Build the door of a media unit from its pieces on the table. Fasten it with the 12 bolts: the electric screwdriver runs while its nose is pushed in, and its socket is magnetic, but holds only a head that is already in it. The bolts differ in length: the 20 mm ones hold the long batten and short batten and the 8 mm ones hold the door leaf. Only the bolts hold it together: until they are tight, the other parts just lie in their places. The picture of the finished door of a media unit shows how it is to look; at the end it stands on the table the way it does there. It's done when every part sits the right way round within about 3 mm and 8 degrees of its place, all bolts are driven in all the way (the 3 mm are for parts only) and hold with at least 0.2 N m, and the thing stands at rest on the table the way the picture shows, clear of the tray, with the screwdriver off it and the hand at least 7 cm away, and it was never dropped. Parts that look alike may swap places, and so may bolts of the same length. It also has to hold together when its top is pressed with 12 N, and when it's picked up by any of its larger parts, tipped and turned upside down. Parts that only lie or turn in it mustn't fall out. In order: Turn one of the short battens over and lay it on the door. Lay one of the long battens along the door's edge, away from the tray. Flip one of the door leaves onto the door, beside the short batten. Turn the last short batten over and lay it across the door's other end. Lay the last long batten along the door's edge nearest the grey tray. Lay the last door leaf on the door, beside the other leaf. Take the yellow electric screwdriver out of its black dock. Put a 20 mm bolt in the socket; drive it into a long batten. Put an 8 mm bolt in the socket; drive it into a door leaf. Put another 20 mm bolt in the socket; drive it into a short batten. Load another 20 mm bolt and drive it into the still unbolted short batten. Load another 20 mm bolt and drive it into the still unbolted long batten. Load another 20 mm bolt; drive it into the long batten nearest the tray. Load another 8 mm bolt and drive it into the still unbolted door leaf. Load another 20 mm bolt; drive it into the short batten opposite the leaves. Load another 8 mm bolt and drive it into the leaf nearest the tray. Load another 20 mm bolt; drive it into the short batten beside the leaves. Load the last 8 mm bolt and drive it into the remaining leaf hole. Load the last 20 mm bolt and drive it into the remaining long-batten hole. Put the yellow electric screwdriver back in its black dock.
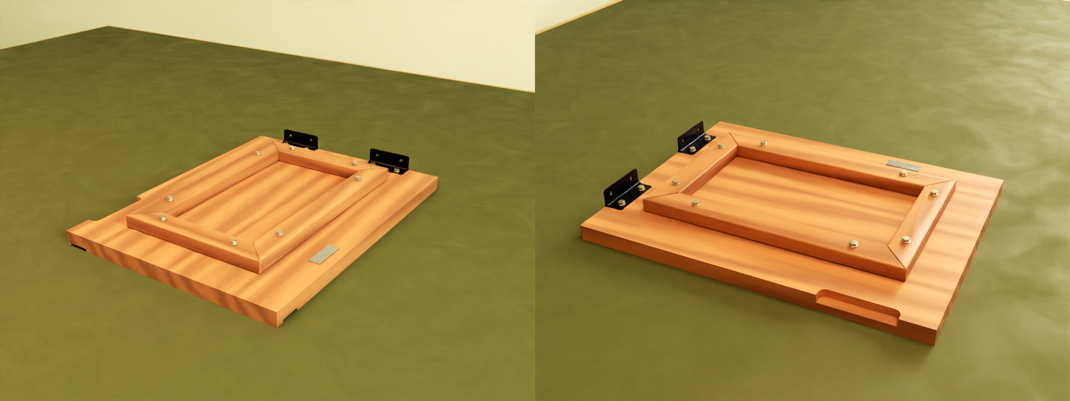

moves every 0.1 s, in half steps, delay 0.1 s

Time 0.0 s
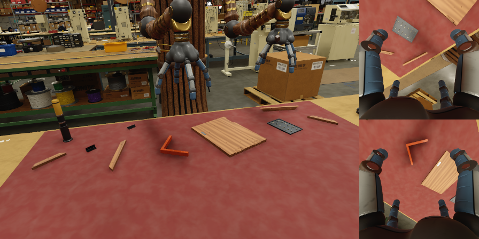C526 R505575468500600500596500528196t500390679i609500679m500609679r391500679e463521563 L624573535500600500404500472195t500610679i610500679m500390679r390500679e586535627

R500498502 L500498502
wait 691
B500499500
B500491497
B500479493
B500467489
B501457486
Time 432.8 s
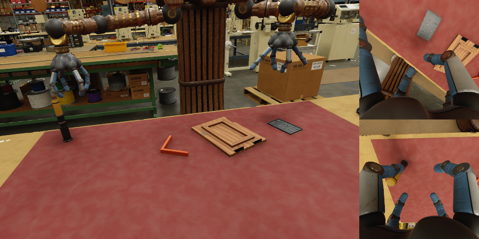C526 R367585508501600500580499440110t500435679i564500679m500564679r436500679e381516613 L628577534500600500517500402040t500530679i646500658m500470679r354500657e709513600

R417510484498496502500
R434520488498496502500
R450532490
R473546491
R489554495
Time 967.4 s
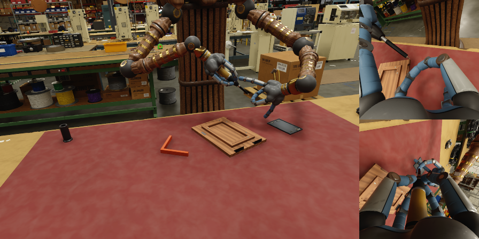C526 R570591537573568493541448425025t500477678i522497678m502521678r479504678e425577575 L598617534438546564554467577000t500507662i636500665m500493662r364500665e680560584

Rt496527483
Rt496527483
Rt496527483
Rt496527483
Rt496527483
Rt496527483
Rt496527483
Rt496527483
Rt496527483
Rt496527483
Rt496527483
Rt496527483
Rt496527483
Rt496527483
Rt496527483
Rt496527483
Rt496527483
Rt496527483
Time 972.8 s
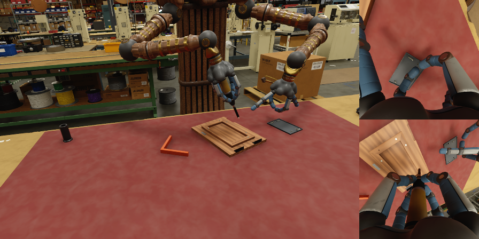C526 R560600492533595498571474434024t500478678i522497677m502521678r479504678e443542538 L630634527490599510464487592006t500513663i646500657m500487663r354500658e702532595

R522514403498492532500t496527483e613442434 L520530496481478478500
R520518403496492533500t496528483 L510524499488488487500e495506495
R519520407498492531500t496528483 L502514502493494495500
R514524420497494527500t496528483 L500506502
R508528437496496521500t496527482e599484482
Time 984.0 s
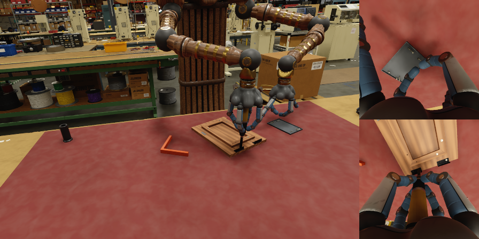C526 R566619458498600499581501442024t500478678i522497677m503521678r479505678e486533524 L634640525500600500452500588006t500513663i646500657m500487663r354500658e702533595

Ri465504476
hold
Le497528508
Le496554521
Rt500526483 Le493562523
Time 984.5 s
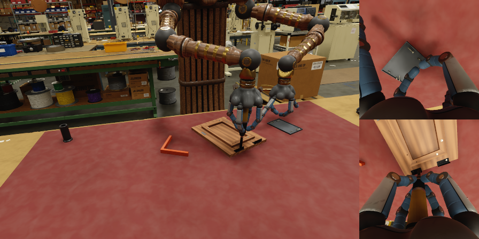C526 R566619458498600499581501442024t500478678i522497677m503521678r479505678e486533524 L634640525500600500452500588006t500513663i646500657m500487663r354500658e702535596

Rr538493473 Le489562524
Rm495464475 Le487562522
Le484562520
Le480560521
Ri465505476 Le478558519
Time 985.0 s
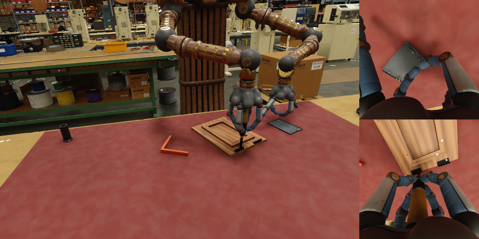C526 R566619459498600499581500442024t500478678i522497677m503521678r479505678e486533524 L634640525499600500452500588006t500513663i646500657m500487663r354500658e700551604

Le476558519
Le474558517
Le470556516
Rm492464475r537491474 Le467554514
Rt500526484i464510476m487465475r535487475 Le467550512
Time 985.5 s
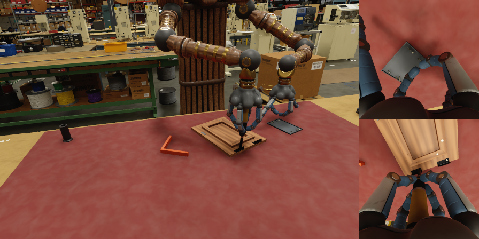C526 R566619458498600498582500443023t500478678i522494677m509521677r482509677e486533524 L634640525499600500452499588006t500513663i646500657m500487663r354500658e693570611

hold
Rr536488474
hold
hold
Ri465508476r538489473
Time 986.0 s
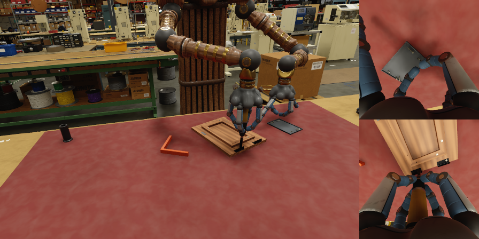C526 R566619459498600499582501442024t500478678i521496677m504521677r479506678e486533524 L634640525500600500452500588006t500513663i646500657m500487663r354500658e691573613

hold
hold
Rr538489473
Ri465508476r538488473
hold
Ri465509476
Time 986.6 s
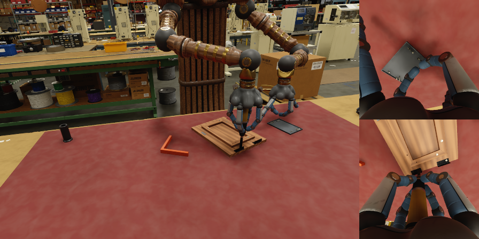C526 R566619459498600499582501442024t500478678i521496677m503521678r479505678e486533524 L634640525500600500452500588006t500513663i646500657m500487663r354500658e691573613

Ri466509476
hold
hold
Rr539488472
Ri466508477
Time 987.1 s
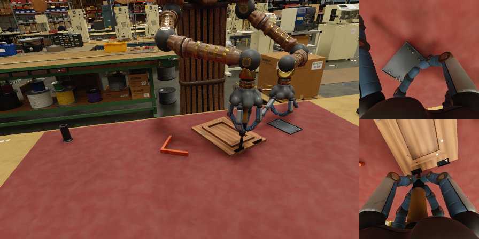C526 R566619459498600499582501442024t500478678i521497677m503521678r479505678e486533524 L634640525500600500452500588006t500513663i646500657m500487663r354500658e691573613

hold
Rm492465475
hold
hold
Rt501527483
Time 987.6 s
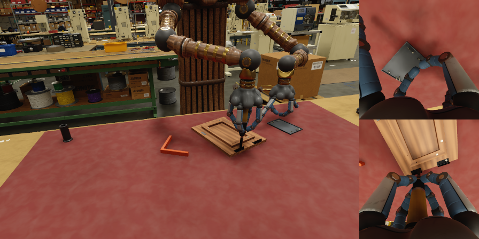C526 R566619459498600499582501442024t500478678i521497677m502521678r479505678e486533524 L634640525500600500452500588006t500513663i646500657m500487663r354500658e691573613

hold
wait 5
Ri467509477
Rr539488472
hold
hold
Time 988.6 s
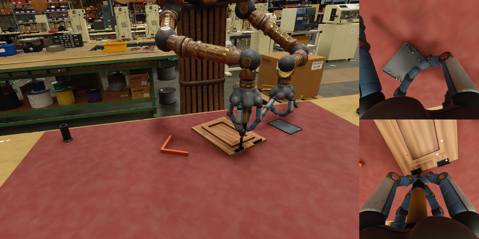C526 R566619459498600499582501442024t500478678i521497677m502521678r479505678e486533524 L634640525500600500452500588006t500513663i646500657m500487663r354500658e691573613

hold
Rr540488471
hold
hold
hold
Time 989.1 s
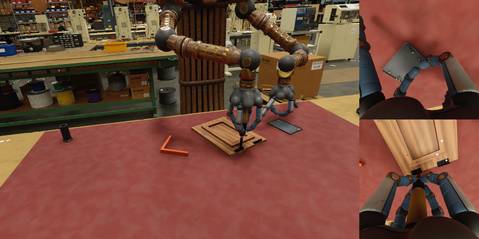C526 R566619459498600499582501442024t500478678i521498677m502521678r478504678e486533524 L634640525500600500452500588006t500513663i646500657m500487663r354500658e691573613

hold
Ri467508478
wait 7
Rm493465476 L498500502
L498506502
L496514500
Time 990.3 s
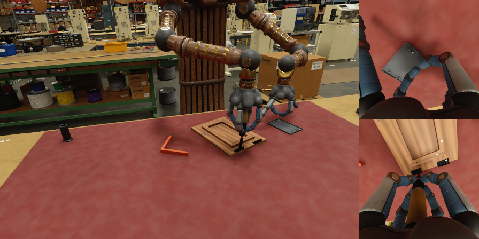C526 R566619459498600499582501442024t500478678i521498677m502521678r478504678e486533524 L634640525500600500452500588006t500513663i646500657m500487663r354500658e691573613

L496520500500498498500
L498524500
L498526500500498500500
Ri468508479 L498526500500498500500
L498520500
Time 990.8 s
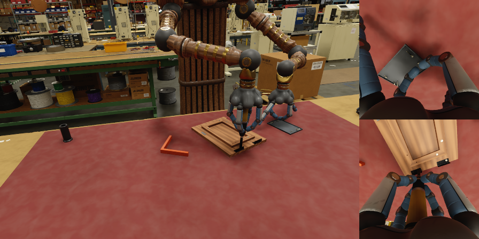C526 R566619459498600499582501442024t500478678i521498677m502521678r478504678e486533524 L633647525500600500451500587006t500513663i646500657m500487663r354500658e689576613

L498512500
L498506502
L498504502
hold
Rr540488470
hold
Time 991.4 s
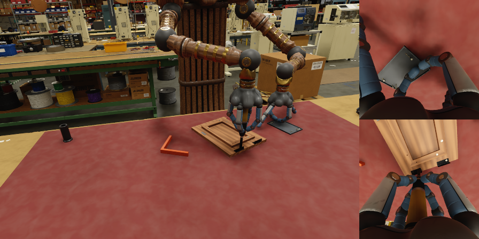C526 R566619459498600499582501442024t500478678i521498677m502521678r478504678e486533524 L633649525500600500451500587005t500512662i646500657m500487663r354500658e688577614

Lt500501502
hold
Lt500500502m500502500
Lt500496502m500505500
Rr541488470 Lt500496501m500505500
Ri469507479 Lt500496501m500505500
Lt500500499i498500502m500504497r501500501
Li494500505m500504495r504500503
Li493500506r505500505
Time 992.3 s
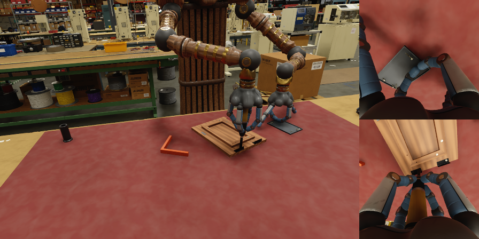C526 R566619459499600499582500442024t500478678i521498677m502521678r478504678e486533524 L633649525500600500451500587000t500509663i646500657m500490665r354500658e688577614

L500502500t500499499i492500506m500504497r506500505
Rt499528482i469507480 L502502498i493500505r507500506
L503502494i493500505
L505502489r503500502
Rm494466476 L505504487m500503498r499500499
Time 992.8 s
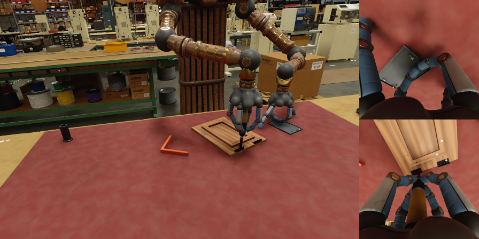C526 R566619459498600499581501442024t500478678i521498677m502521678r478504678e486533524 L634650524500600500451500587000t500510662i635500666m500490663r363500665e688577613

Rt499528482 L507504489i498500502
Rt499528482 L507504491r496500497
Rt499528482 L505504493
Rt499528482
Rt499528482 Li498497501
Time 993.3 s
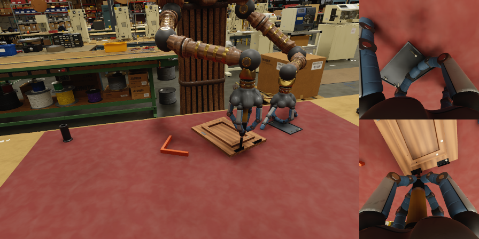C526 R566619459498600499581501442024t500478678i521498677m502521678r478504678e486533524 L635650522500600500451500587000t500509662i634503667m500492662r364501666e687577612

Rt499528482 Lm500501499
Rt499528482
Rt499528482 Li497498502
Rt499528482
Rt499528482 Lm500501500
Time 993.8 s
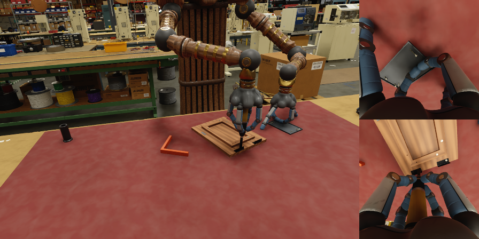C526 R566619459498600499581501442024t500478678i521498677m502521678r478504678e486533524 L635650522500600500451500587000t500509662i634502667m500493661r363501665e687577612

Rt499528483m494466477
Rt499528483 Li498499501r498500499
Rt499528483i470507481 Li499500500m500500499r499500500
Rt499528482 Lt500501500i501500500m500499500
Rt499528482 Lt500502500i500500501m500498500r501500501
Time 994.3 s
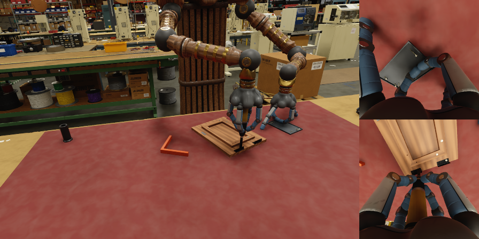C526 R566619459498600499581501442024t500478678i521497677m502521678r478504678e486533524 L635650522500600500451500587000t500509661i635502666m500492661r362501665e687577612

Rt499528482 Lt500503500i499499501m500497500
Rt499528482r541488469 Li501499499
Rt499528482
Rt499528482 Li499499500
Rt499528482 Li498499501
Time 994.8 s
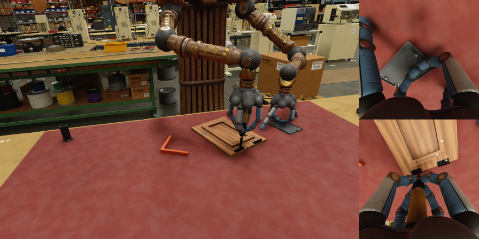C526 R566619459498600499581501442024t500478678i521497677m502521678r478504678e486533524 L636651522500600500451500587002t500511661i637502665m500490661r363501665e687577612

Rt499528482 Li497499502
Rt499528482 Lt500501501i497499502
Rt499528482 Li496499503
Rt499528482
Rt499528482 Lt500502501
Rt499528482 Li496499503r501500501
Rt499528482 L500498500
Rt499528482 L500494500i495499503
Rt499528482 L500488500
Rt499528482 L500478502t500499500
Rt499528482 L500468504i504500498m500499501r498500498
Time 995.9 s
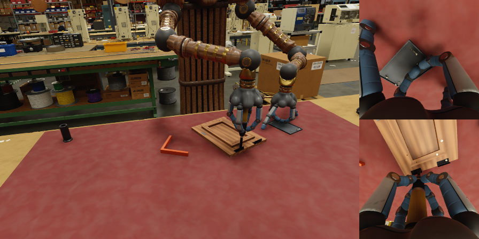C526 R566619459498600499581501442024t500478678i521497677m502521678r478504678e486533524 L636649522500600500451500587004t500513662i631501669m500490661r363501666e688576612

Rt499528482i471507482 L502464504i509500494m500498501r494500495
Rt499528482 L500466504t500500501i511500492r492500494
Rt499528482 L500474502t500501501i509499493m500498501r493499494
Rt499528482 L500484500i507499494
Rt499528482 Lm500499501r498500498
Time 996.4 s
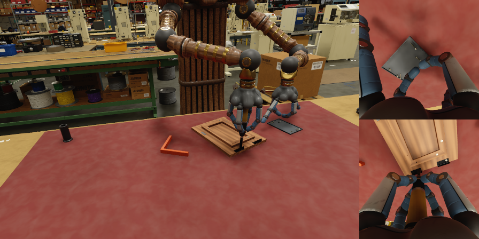C526 R566619459498600499581501442024t500478678i521497677m502521678r478504678e486533524 L636641522500600500451500587005t500513663i643500660m500488662r357500660e689574612

Rt499528482m494467478 Li502500498r497500497
Rt499528482 Lr496500496
Rt499528482
Rt499528482
Rt498528482 Lr495500496
Rt498528482 Lr497500497
Rt498528482 Lr497500497
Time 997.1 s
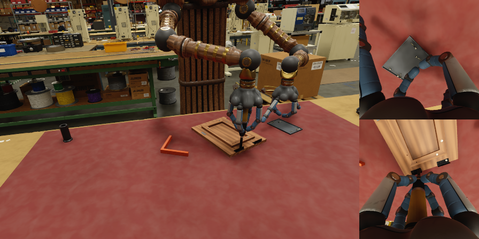C526 R566619459498600499581501442024t500478678i521497677m502521678r478504678e486533524 L637641522500600500451500587007t500513663i645500658m500487663r356500660e690574612

Rt498528482i471506482r542489469 Lr499500499
Rt498528482
Rt498528482
Rt498528482m495467478
Rt498528482
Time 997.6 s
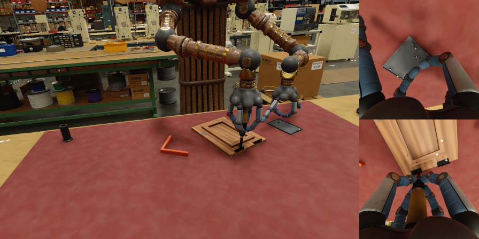C526 R566619459498600499581501442024t500478678i521497677m502521678r478504678e486533524 L637641522500600500451500587007t500513663i645500658m500487663r353500657e690574612

Rt498528482
Rt498528482
Rt498528481
Rt498528481
Rt498528482i472506483
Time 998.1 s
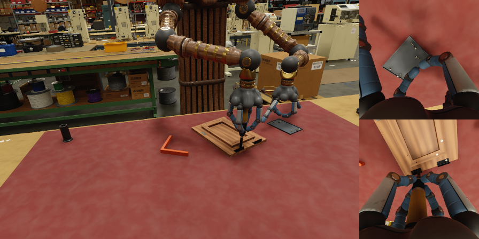C526 R566619459498600499581501442024t500478678i521497677m502521678r478504678e486533524 L637641522500600500451500587007t500513663i645500658m500487663r354500657e690574612

Rt498528482
Rt498528481
Rt498528481
Rt498528481
Rt498528482r542488468
Rt498528482
Rt498528482
Rt498528482
Rt498528482
Rt498528482
Rt498528482
Rt498528481
Rt498528481
Rt498528481
Rt498528482
Rt498528482
Rt498528482
Rt498528482
Rt498528482
Rt498528482
Rt498528482
Rt498528482
Rt498528482
Rt498528482i473506484m495468479
Rt498528482
Rt498528482
Rt498528482
Rt498528482
Rt498528482
Rt498528482
Rt498528482
Rt498528482
Rt498528482
Rt498528482
Rt498528482
Rt498528482
Rt498528482
Rt498528482
Rt498528482
Rt498528482r542488467
Rt498528482
Rt498528482
Rt498528481
Rt498528481
Rt498528481
Rt498528482
Rt498528482
Rt498528482
Rt498528481
Rt498528481 L498502502
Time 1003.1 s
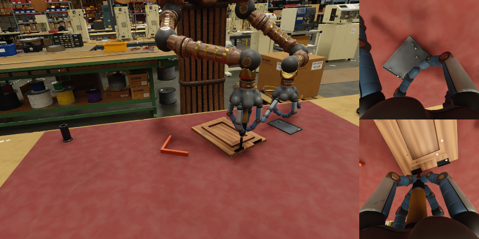C526 R566619459498600499581501442024t500478678i521497677m502521678r479504678e486533524 L637641522500600500451500587007t500513663i645500658m500487663r354500657e690574612

Rt498528481 L496508500500498500500
Rt498528481 L496516498500496500500e495502495
Rt498528481 L494524499500494500500
Rt498528482i474506485 L494528499500494500500
Rt498528482 L494530501500494500500
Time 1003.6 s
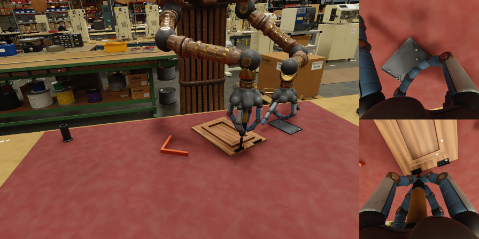C526 R566619459498600499581501442024t500478678i521497677m502521678r479504678e486533524 L636644522500600500448500586007t500513663i645500658m500487663r354500657e689575612

Rt498528482 L496524500
Rt498528481 L498518500
Rt498528482 L498510500
Rt497528482 L498506502
Rt497528482 L498504502
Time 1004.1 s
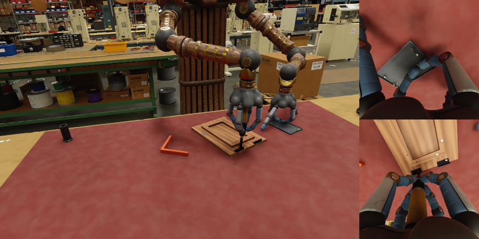C526 R566619459498600499581500442024t500478678i521497677m502521678r479504678e486533524 L636650522500600500446500584006t500513663i645500658m500487663r354500657e687578612

Rt497528482
Rt497528482 Lt500500501m500500501
Rt497528482
Rt497528482
Rt497528482
Rt497528482
Rt497528482
Rt497528482 L498504502m500499502
Rt497528482 Lt500501502
Rt497528482
Rt497528482 Lm500498502
Rt497528482 Lt500502502
Rt497528482
Rt497528482
Rt497528482m494469480 Lt500496501m500504501
Rt497528482
Rt497528482 Lt500495500m500505500
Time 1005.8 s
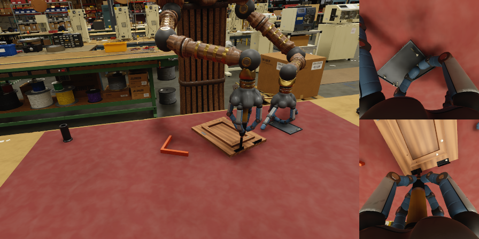C526 R566619459498600499581500442024t500478678i521497677m502521678r479504678e486533524 L636650522500600500446500584000t500510663i645500658m500490663r354500657e687578612

Rt497528482r543488467 Lt500499500m500501500r501500501
Rt497528482 Lt500498498i497500502m500503497r504500503
Rt497528482 Li493500506m500504497r507500506
Rt497528482 Li492500506r508500506
Rt497528482 Li493500505r508500506
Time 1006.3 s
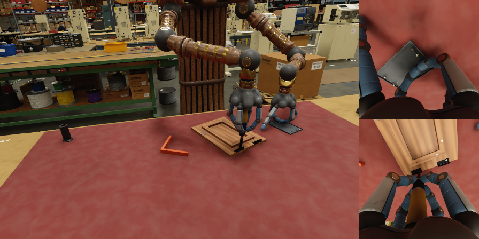C526 R566619459498600499581500442024t500478678i521497677m502521678r479504678e486533524 L636650522500600500446500584000t500507662i643500660m500492661r357500660e686578612

Rt497528482 Li492500506r508500506
Rt497528482 L496500502t500498499r507500505
Rt497528482 L496496502i494500504r507500505
Rt497528482 L496488500i492500505r508500505
Rt497528482 L498478500i492500505r508500505
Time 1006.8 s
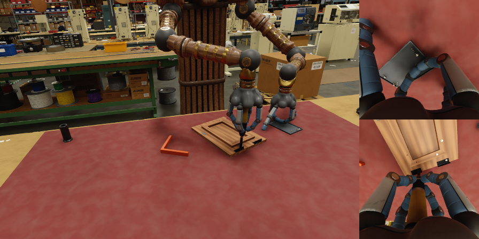C526 R566619459498600499581500442024t500478678i521497677m502521678r479504678e486533524 L635650522500600500446500584000t500507662i634500667m500492662r367500667e687578613

Rt497528482 L498466500i494500504r506500504e509484489
Rt497528482 L498458500i495500503r504500502
Rt497528482 L498462500
Rt497528482 L496474502
Rt497528482 L498486500
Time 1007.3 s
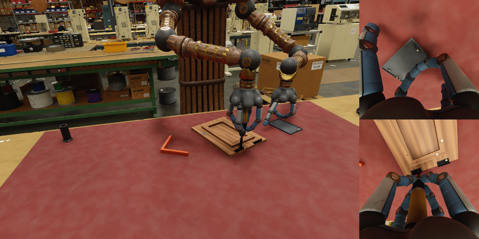C526 R566619459498600499581501442024t500478678i521497677m502521678r479504678e486533524 L635642522500600500446500584000t500507662i625500673m500493662r376500673e689575611

Rt497528482 L498494500
Rt497528482
Rt497528482i475506486
Rt497528482
Rt497528482
Rt497528482
Rt497528482
Rt497528482
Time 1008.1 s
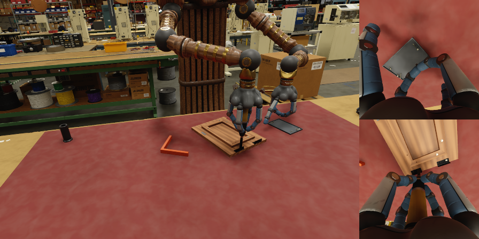C526 R566619459498600499581501442024t500478678i521497677m502521678r479504678e486533524 L635640522500600500446500584000t500507662i624500673m500493662r376500673e689574611

Rt497528482
Rt497528482r543488466
Rt497528482
Rt497528482
Rt497528482
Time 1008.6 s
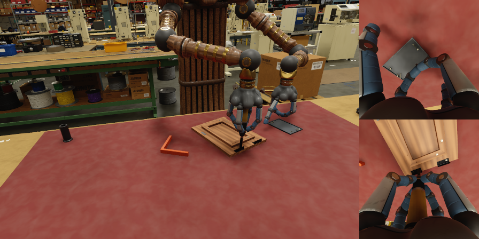C526 R566619459498600499581501442024t500478678i521497677m502521678r479504678e486533524 L635640522500600500446500584000t500507661i624500673m500493661r376500673e689574611

Rt497528482
Rt497528482
Rt497528482
Rt497528482 L498494500
Rt497528482m495469480 L500486500
Rt497528482 L498472500500500502500
Rt497528482 L494458501500502504500
Rt497528482 L485448506501508510500e509484495
Rt497528482 L473442513500514520500
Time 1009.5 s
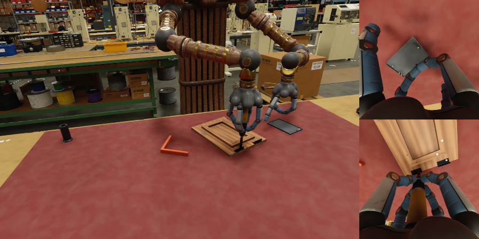C526 R566619459498600499581501442024t500478678i521497677m502521678r479504678e486533524 L635634522499600500447499585000t500507661i624500673m500493661r376500673e690573610

Rt497528482 L462446517500520530500
Rt497528482 L450458522499526542500
Rt497528482 L440474523496532551500e492532535
Rt497528482 L434488524493534557500
Rt497528482 L429496527489536562500
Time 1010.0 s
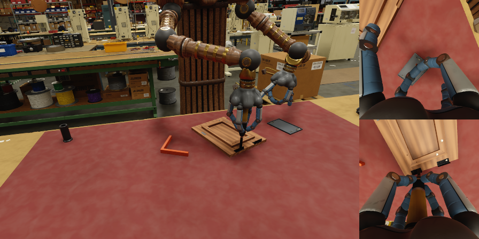C526 R566619459498600499581500442024t500478678i521497677m502521678r479504678e486533524 L621622527463593502472487595000t500507661i624500673m500493661r376500673e689578619

Rt497528482 L427496527485534562500
Rt497528482 L432494524485528558500
Rt497528482 L440490521484524550500
Rt497528482 L454490516487518540500e464534516
Rt497528482 L467492512491510527500
